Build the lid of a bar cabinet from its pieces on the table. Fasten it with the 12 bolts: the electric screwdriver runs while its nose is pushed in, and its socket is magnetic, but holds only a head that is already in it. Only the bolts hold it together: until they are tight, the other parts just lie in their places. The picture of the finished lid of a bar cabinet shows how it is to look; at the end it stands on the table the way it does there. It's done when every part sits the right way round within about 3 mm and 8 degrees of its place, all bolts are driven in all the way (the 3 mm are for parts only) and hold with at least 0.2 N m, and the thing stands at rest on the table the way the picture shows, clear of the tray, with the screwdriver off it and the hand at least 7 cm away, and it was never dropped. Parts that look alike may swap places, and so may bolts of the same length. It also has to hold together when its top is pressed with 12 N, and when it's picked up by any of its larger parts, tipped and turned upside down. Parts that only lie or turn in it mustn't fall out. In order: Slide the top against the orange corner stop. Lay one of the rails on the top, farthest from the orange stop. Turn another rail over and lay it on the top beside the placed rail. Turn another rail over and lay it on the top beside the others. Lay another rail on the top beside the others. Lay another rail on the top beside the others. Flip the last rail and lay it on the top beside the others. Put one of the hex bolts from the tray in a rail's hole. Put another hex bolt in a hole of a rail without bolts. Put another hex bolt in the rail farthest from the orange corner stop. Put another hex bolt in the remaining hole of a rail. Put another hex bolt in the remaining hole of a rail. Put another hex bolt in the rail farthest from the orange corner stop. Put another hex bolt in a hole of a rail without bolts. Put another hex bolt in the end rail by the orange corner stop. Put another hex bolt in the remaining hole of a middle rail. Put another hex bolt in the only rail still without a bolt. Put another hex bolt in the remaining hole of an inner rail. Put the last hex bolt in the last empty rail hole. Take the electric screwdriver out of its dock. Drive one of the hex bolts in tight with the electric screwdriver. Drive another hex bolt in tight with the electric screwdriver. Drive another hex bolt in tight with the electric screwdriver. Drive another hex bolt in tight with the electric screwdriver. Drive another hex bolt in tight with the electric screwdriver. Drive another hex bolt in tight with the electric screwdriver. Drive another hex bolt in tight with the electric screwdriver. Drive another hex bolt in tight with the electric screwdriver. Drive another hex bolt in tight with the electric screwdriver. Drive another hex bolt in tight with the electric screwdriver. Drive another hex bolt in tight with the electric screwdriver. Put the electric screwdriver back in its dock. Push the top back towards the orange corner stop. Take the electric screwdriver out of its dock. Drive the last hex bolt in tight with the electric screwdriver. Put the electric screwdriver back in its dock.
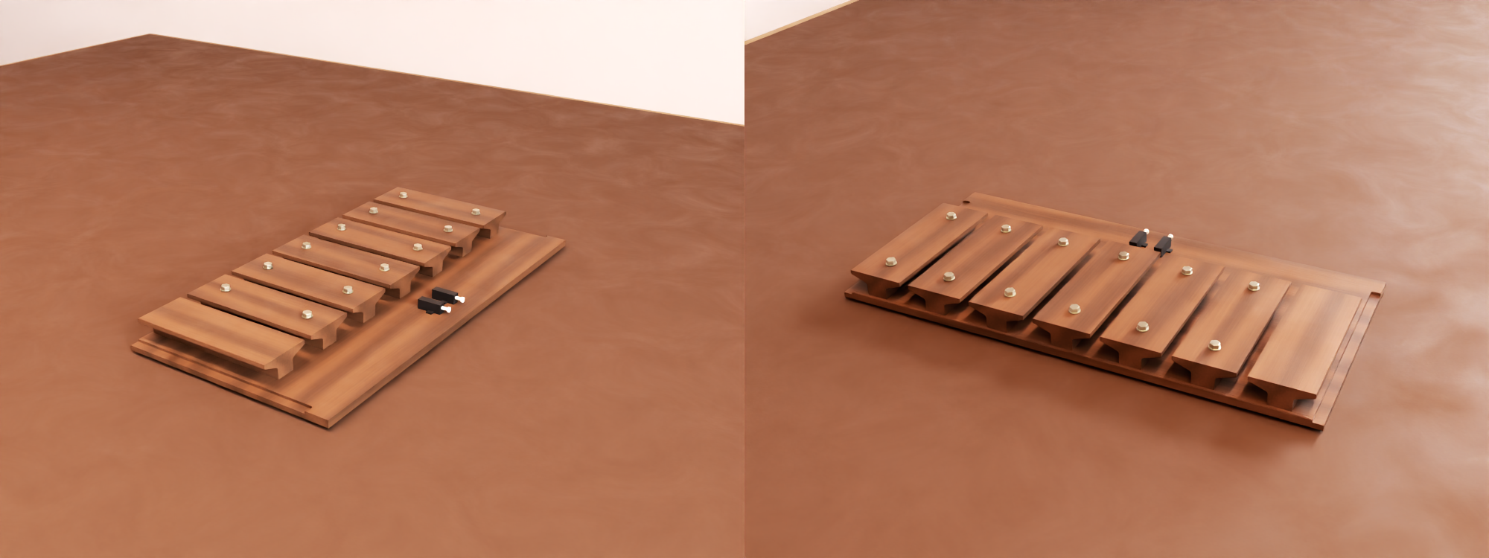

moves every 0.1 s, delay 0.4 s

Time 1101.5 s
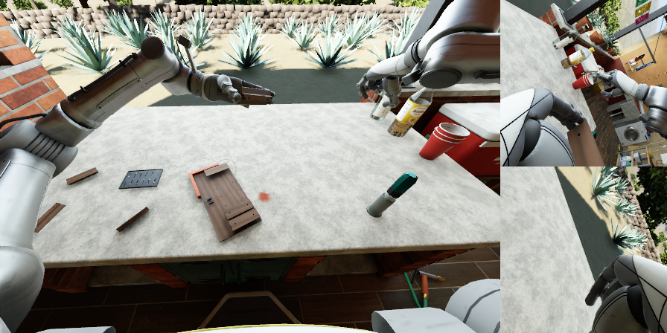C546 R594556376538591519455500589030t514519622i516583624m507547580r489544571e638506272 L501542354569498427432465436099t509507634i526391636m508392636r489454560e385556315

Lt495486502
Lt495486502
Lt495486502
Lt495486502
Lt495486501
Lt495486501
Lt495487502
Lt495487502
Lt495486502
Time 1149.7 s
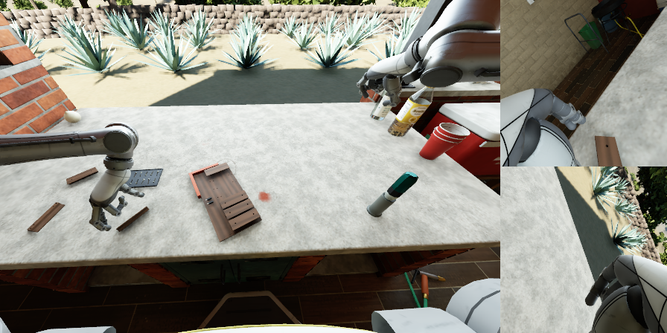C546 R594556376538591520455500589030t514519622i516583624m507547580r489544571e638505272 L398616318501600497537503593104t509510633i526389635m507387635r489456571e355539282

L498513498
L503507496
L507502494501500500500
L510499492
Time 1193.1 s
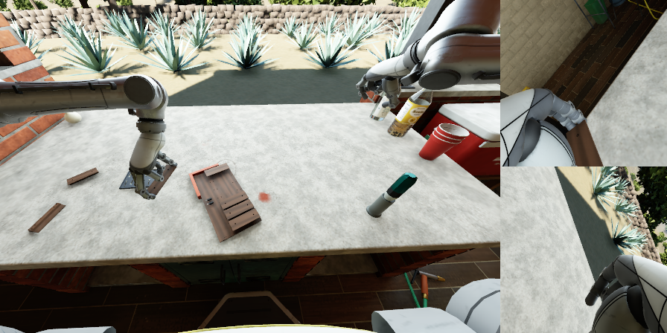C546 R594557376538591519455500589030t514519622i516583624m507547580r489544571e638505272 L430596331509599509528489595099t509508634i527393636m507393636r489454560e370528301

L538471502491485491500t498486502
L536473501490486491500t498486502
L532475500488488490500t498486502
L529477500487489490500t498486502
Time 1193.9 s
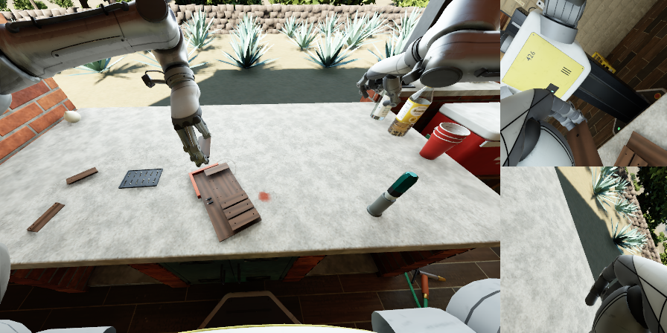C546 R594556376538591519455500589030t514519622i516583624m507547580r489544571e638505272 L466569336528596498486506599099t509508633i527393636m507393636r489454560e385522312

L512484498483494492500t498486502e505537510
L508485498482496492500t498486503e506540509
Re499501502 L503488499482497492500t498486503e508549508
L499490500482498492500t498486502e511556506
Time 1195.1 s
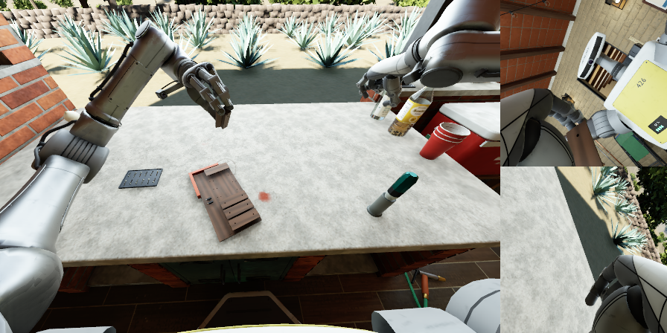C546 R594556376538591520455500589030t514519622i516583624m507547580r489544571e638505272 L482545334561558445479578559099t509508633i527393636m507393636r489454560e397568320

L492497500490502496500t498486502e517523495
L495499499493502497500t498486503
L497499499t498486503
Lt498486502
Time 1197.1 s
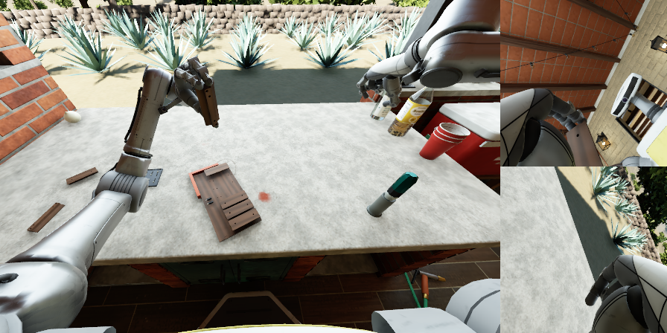C546 R594556376538591519455500589030t514519622i516583624m507547580r489544571e638505272 L475540335562525426494596528099t509508633i527393636m507393636r489454560e411593317

Lt499486503
Lt499486503
Lt499486502
Lt499486502
Lt499486502
Lt499486502
Lt499486502
Lt499486503i499506502
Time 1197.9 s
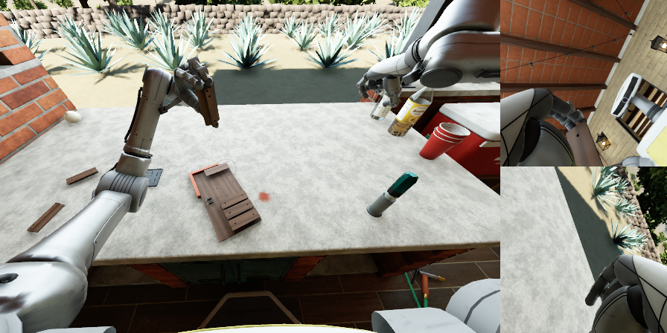C546 R594556376538591519455500589030t514519622i516583624m507547580r489544571e638505272 L475540335562525426494596528099t509508634i527393636m507393636r489454560e411593317

Lt499486503
Lt499486502
Lt499486502
Lt499486502
Lt499486502
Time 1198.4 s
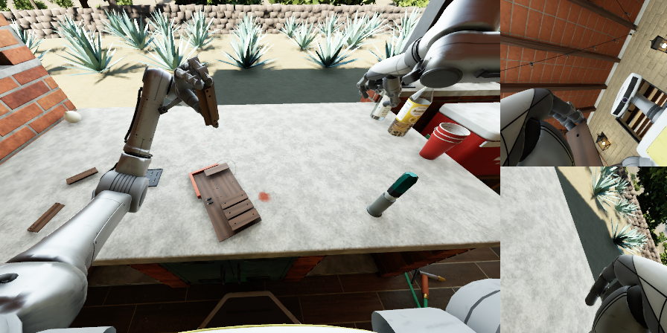C546 R594556376538591519455500589030t514519622i516583624m507547580r489544571e638505272 L475540335562525426494596528099t509508634i526392636m507393636r489454560e411593317

Lt499486502
Lt499486502
Lt499486502
Lt499486502
Lt499486502
Lt498487502
Lt498487502
Lt498486502
Lt498486502
Lt498486502
Lt498486502
Lt498486502
Lt498486502
Lt498486502
Lt498486502
Lt498486502
Lt498486502
Lt498486502
Lt498486502
Lt498486502
Lt498486502
Lt498486502
Lt498486502
Lt498486502
Lt498486502
Lt498486502
Lt498486502
Lt498486502
Lt498486502
Lt498486502
Lt498486502
Lt498486502
Lt498486502
Lt498486502
Lt498486502
Lt498486502
Lt498486502
Lt498486502
Lt498486502
Lt498486502
Lt498486502
Lt498486502
Lt498486502
Lt498486502
Lt498486502
Lt498486502
Lt498486502
Lt498486502
Lt498486502
Lt498486502
Lt497486502
Lt497486502
Lt497486502
Lt497486502
Lt497486502
Lt497486502
Lt497486502
Lt497486502
Lt497486502
Lt497486502
Lt497486502
Lt497486502
Lt497486502
Lt497486502
Lt497486502
Lt497486502
Lt497486502
Lt497486502
Lt497486502
Lt497486502
Lt497486502
Lt497486502
Lt497486502
Lt497486502
Lt497486502
Lt497486502
Lt497486502
Lt497486502
Lt497486502
Lt497486502
Lt497486502
Lt497486502
Lt497486502
Lt497486502
Lt497486502
Lt497486502
Lt497486502
Lt497486502
Lt497486502
Lt497486502
Lt497486502
Lt497486502
Lt497486502
L499501498501499502500t497486502e503503499
L498505499502496505500t497486502e503505498
L498507500503494508500t497486502e498503497
L499508500504493510500t497486502
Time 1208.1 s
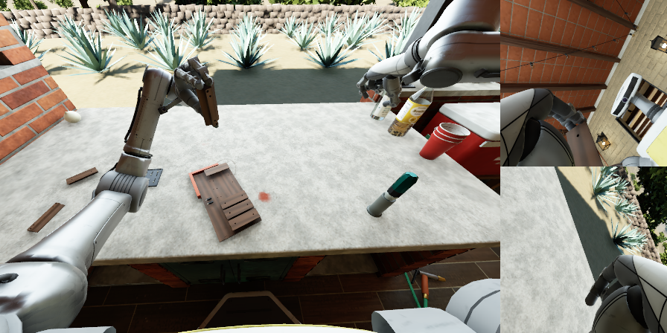C546 R594556376538591519455500589030t514519622i516583624m507547580r489544571e638505272 L475540335562525426494596528099t509507633i526392636m507393636r489454560e411593317

L499511500505493511500t497486502
L499514500505491513500t497486502
L499515500505490514500t497486502
L499516500506489515500t497486502
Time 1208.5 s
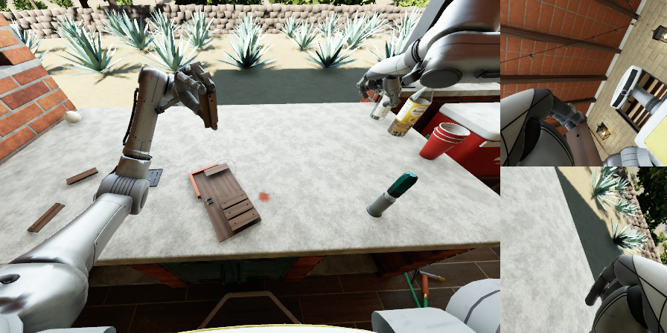C546 R594556376538591519455500589030t514519622i516583624m507547580r489544571e638505272 L475542335564530429488595529099t509507633i526392636m507393636r489454560e411595316

L499516500506489515500t497486502i499506501
L500517500506489514500t497486502
L500518499505489514500t497486502
L500518500505489515500t497486502
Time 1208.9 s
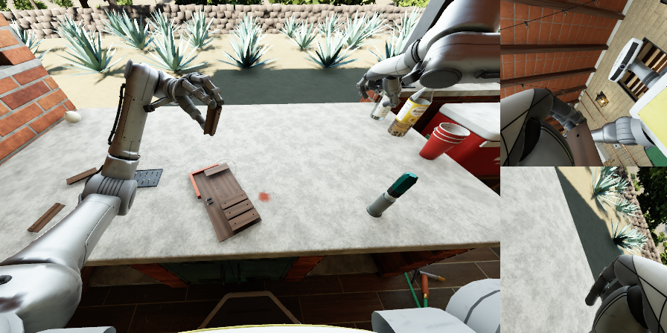C546 R594556376538591519455500589030t514519622i516583624m507547580r489544571e638506272 L475548336565546439467589533099t509507633i526392636m507393636r489454560e403593314

L501519500505488514500t497486502
L501520500505488514500t497486502
L501522500504488514500t496486502
L502522500504488514500t496486502
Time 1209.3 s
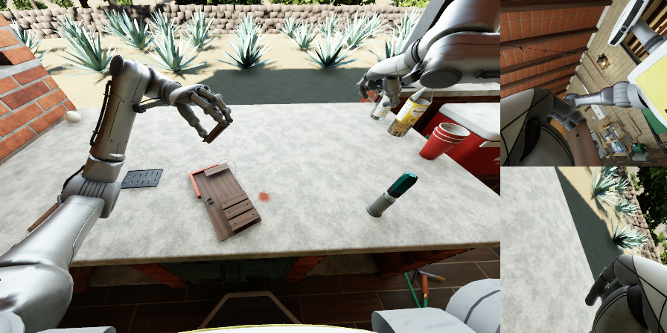C546 R594556376538591519455500589030t514519622i516583624m507547580r489544571e638506272 L476558337560567456441574532099t509507633i526392636m507393636r489454560e394590310

L502522500504487513500t496486502
L501523500504487513500t496486502
L501525500504487513500t496486502
L501525500504486513500t496486502e487494492
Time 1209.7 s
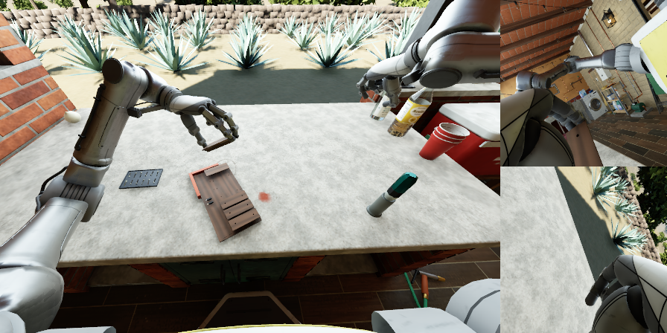C546 R594556376538591519455500589030t514519622i516583624m507547580r489544571e638505272 L476567338551580468423559525099t509507633i526392636m507393636r489454560e387588307

L501526501503486512500t496486502i500506501
L501528502503486511500t496486502
L501530502503485511500t496486502
L502531501503484511500t496486502
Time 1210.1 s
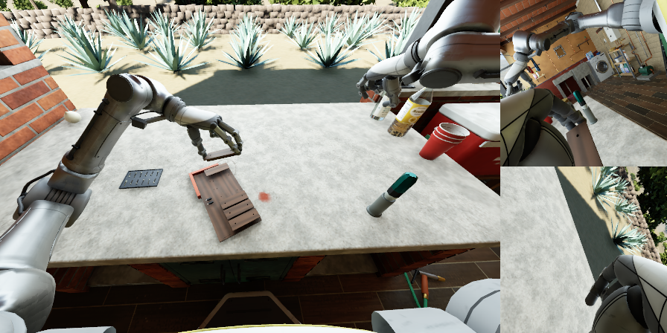C546 R594556376538591519455500589030t514519622i516583624m507547580r489544571e638506272 L477579340536592483408538509099t509507633i526392636m507393636r489454560e381586303

L503532501502484510500t496486502
L503535501502484509500t496486502
L502537501502483508500t496486502
L501537501502483507500t496486502
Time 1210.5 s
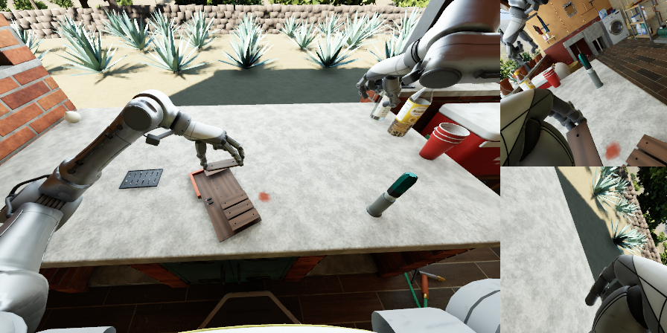C546 R594556376538591519455500589030t514519622i516583624m507547580r489544571e638506272 L477592341522597493403521490098t509507633i526393636m507393636r489454560e377586300

L500537501501486506500t496486502
L500535501501490504500t496486502
L500529500501494503500t496486502
L500520499t496486502
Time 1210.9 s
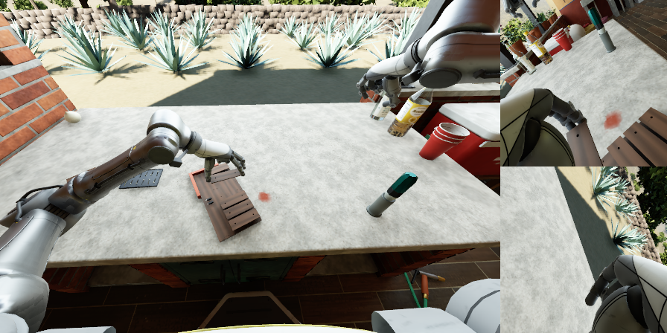C546 R594556376538591519455500589030t514519622i516583624m507547580r489544571e638506272 L478608343509600498406508466098t509507633i526393636m507393636r489454560e378591298

L500511499t496486502
Lt496486502
Lt496486502
Lt496486502
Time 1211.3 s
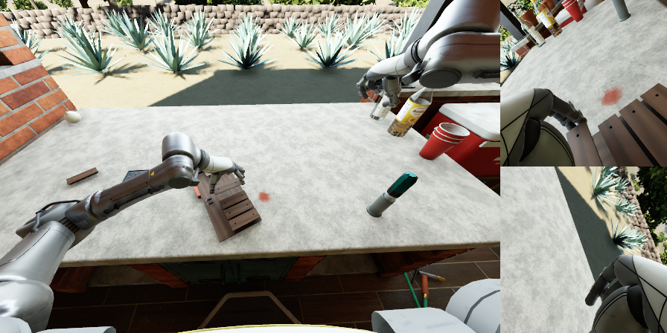C546 R594556376538591519455500589030t514519622i516583624m507547580r489544571e638506272 L478621344503600500412502452098t509507633i526393636m507393636r489454560e381600294

Lt496486502
Lt496486502
Lt496486502
Lt496486502
Lt496486502
Lt496486502
Lt496486502
Lt496486502
Lt496486502
Lt496486502
Lt496486502
Lt496486502
Lt496486502
Lt496486502
Lt496486502
Lt496486502
Lt496486502
Lt496486502
Lt496486502
Lt497486502
Lt497486502
Lt497486502
Lt497486502
Lt497486502
Lt497486502
Lt497486502
Lt497486502
Lt497486502
Lt497486502
Lt497486502
Lt497486502
Lt497486502
Lt497486502
Lt497486502
Lt497486502
Lt497486502
Lt497486502
Lt497486502
Lt497486502
Lt497486502
Lt497486502
Lt497486502
Lt497486502
Lt497486502
Lt497486502
Lt497486502
Lt497486502
Lt497486502
Lt497486502
Lt497486502
Lt497486502
Lt497486502
Lt497486502
Lt497486502
Lt497486502
Lt497486502
Lt497486502
Lt497486502
Lt497486502
Lt497486502
Lt497486502
Lt497486502
Lt497486502
Lt497486502
Lt497486502
Lt497486502
L500500499t497486502
L501503499502499500500t497486502
L501504499t497486502
L501504499502499501500t497486502
L500504500t497486502
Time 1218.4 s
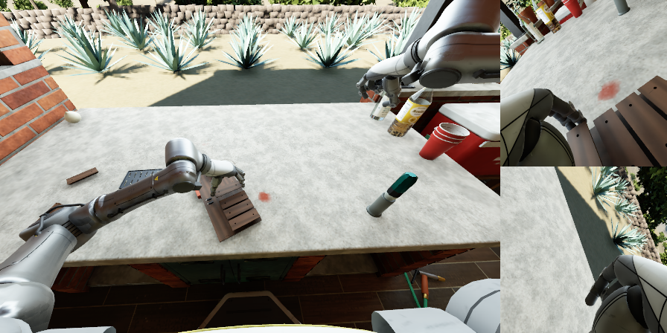C546 R594556376538591519455500589030t514519622i516583624m507547580r489544571e638506272 L478626344501600500413501451098t509507633i526393636m507393636r489454560e381602293

L500504500t497486502
Lt497486502
L500501499t497486502
L500501499t497486502
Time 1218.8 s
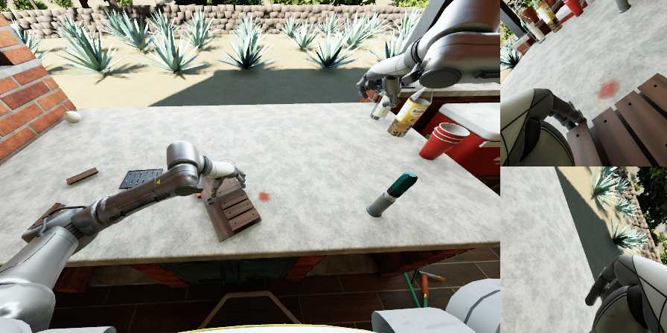C546 R594556376538591519455500589030t514519622i516583624m507547580r489544571e638505272 L479627344501600502413502450098t509507633i526393636m507393636r489454560e382603292

Lt497486502
L499500499t497486502
L499500499t497486502
L499501499t497486502
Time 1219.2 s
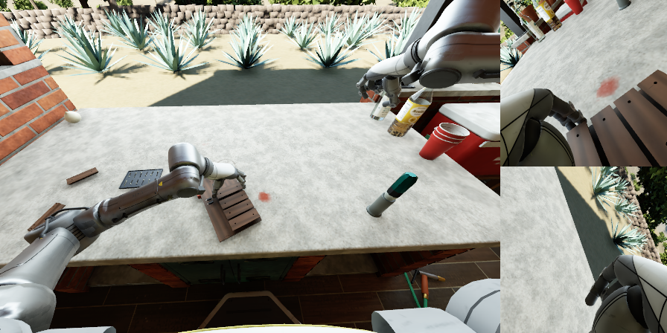C546 R594556376538591519455500589030t514519622i516583624m507547580r489544571e638505272 L479629344500600503413502450098t509507633i526393636m507393636r489454560e383604292

Lt497486502
L499500499t497486502
L499500499t497486502
Lt497486502
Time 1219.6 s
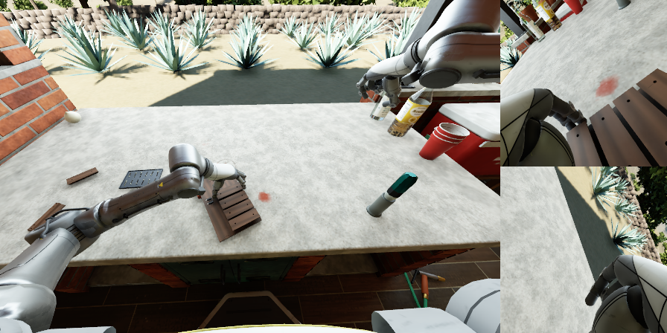C546 R594556376538591519455500589030t514519622i516583624m507547580r489544571e638506272 L479629344500600503413502450098t509507633i526393636m507393636r489454560e383604291

Lt497486502
Lt497486502
Lt497486502
Lt497486502
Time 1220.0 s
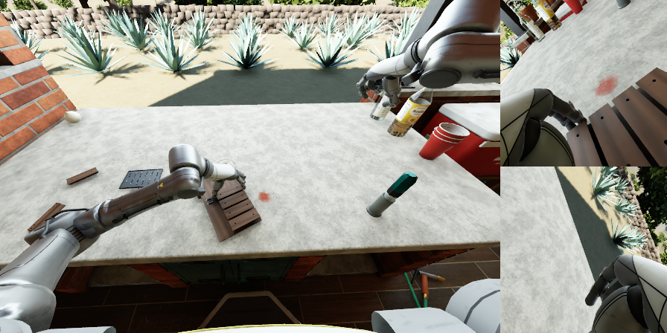C546 R594556376538591519455500589030t514519622i516583624m507547580r489544571e638505272 L479630344500600503413502450098t509507633i526393636m507393636r489454560e382605291

Lt497486502
Lt497486502
Lt497486502
Lt497486502
Lt497486502
Lt497486502
Lt497486502
Lt497486502
Lt497486502
Lt497486502
Lt497486502
Lt497486502
Lt497486502
Lt497486502
Lt497486502
Lt497486502
L500498499t497486502
L500497499t497486502
L500498500500501500500t497486502
Lt497486502
L500501499t497486502
L500502498t497486502
Lt497486502
L499501499t497486502
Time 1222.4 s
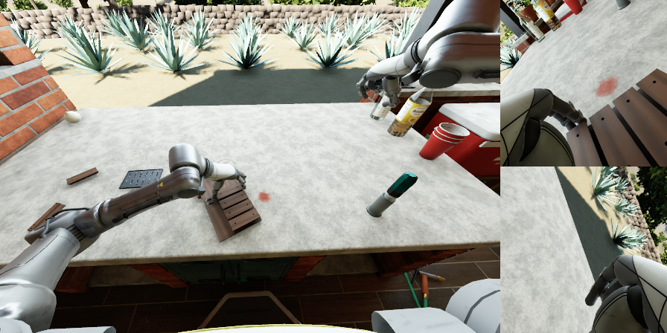C546 R594556376538591519455500589030t514519622i516583624m507547580r489544571e638505272 L479629344500600503413502450098t509507633i526393636m507393636r489454560e383604292

Lt497486502
Lt497486502
Lt497486502
Lt497486502
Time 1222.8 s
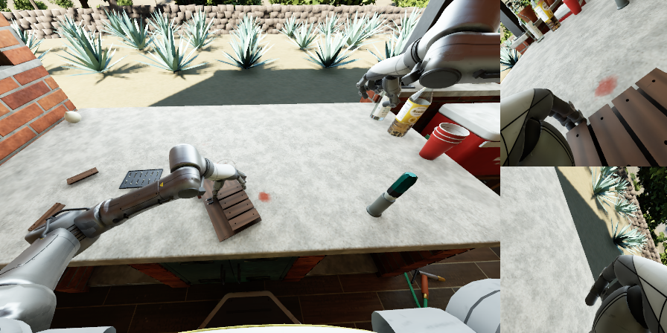C546 R594556376538591520455500589030t514519622i516583624m507547580r489544571e638506272 L479630344500600503413502451099t509508633i526393636m507393636r489454560e383604292

Lt497486502
Lt497486502
Lt497486502
Lt497486502
Lt497486502
Lt497486502
Lt497486502
Lt497486502
Lt497486502
Lt497486502
Lt497486502
Lt497486502
Lt497486502
Lt497486502
Lt498489502i500505501m500505500
Lt499496501i500502500m500502500
L500500499t500501500i500499500m500499500
hold
Li500499500m500499500
Lt500499500i500499500m500499500
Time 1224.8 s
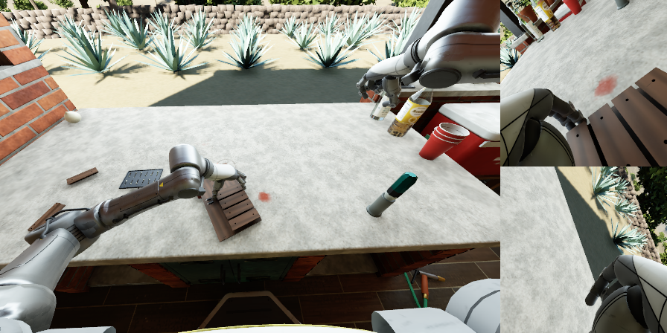C546 R594556376538591519455500589030t514519622i516583624m507547580r489544571e638505272 L479630344500600503413502451099t509508633i526393636m507393636r489454560e383604291

Lt500501500i500498500m500497500
hold
Lt500501500
hold
hold
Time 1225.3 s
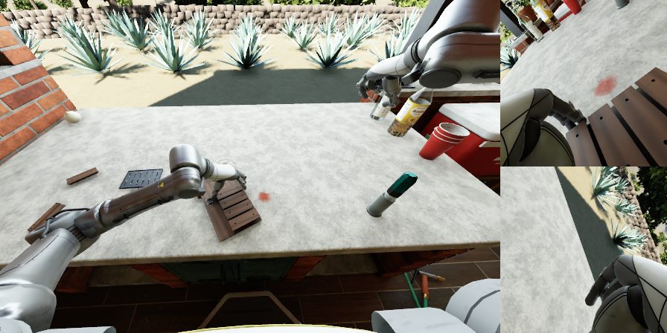C546 R594556376538591519455500589030t514519622i516583624m507547580r489544571e638505272 L479630344500600503413502451103t509510633i527391636m507392636r489454560e383605291

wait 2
L499498499499501502500
L500497500498501504500
L501496500497500506500
L502495500496500507500
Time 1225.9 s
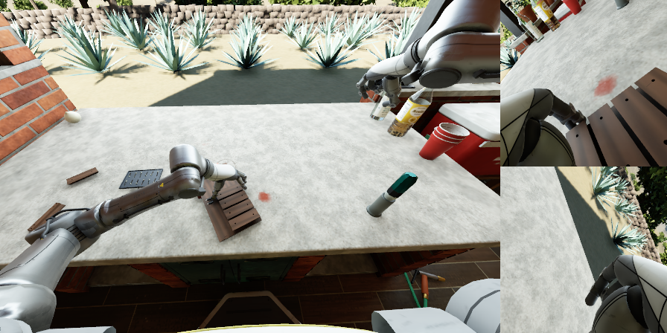C546 R594556376538591519455500589030t514519622i516583624m507547580r489544571e638505272 L479630344500600503413502451104t509512632i527389635m507389636r489454560e383605291

L502496501497500505500i500499500m500499500r500501504
L502497501t500499501i499499500r500501506
L501495501r500501506
L500493500m500499499r500501506
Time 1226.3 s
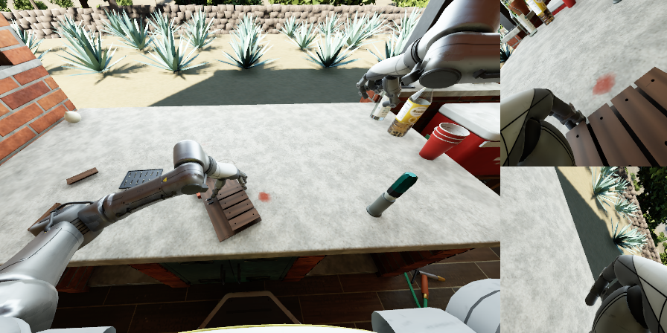C546 R594556376538591519455500589030t514519622i516583624m507547580r489544571e638505272 L479629344493600499413494451104t509511633i527389635m507389636r489454560e384602295

L500490499r500502505
L500486499i500499500r500501503
L500486500
L500488500r500500501
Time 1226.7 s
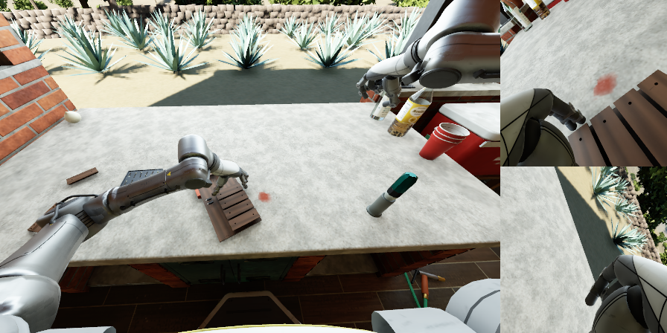C546 R594556376538591519455500589030t514519622i516583624m507547580r489544571e638506272 L480627345490599497413490452104t509511633i526389635m507388636r489455567e387600299

L499493499
hold
hold
hold
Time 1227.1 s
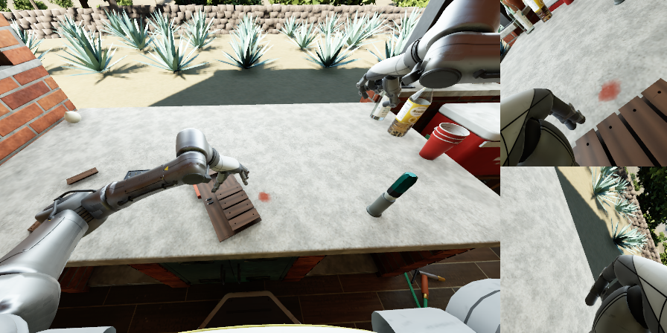C546 R594556376538591519455500589030t514519622i516583624m507547580r489544571e638505272 L480622345490599497413490452104t509510633i526389635m507387635r489457571e387597301

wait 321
L499497499
L498494499500499500500e502501501
L494492500500496500500
L487492500500492500500
L480492501501488501500
